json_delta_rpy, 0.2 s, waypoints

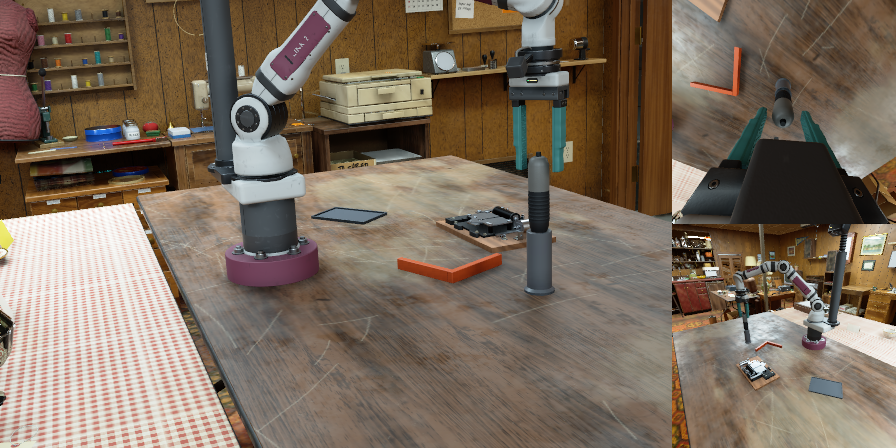R 361 -323 209, 0 -1 -100, 50 -86 1, 50. Camera -315 -1402 450, 29 92 -25, 95 -32 -7

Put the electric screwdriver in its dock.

{"arm": {"position": {"x": -0.2, "y": -1.4, "z": 28.0}, "rotation": {"roll": 0.2, "pitch": 0.2, "yaw": 0.0}}}
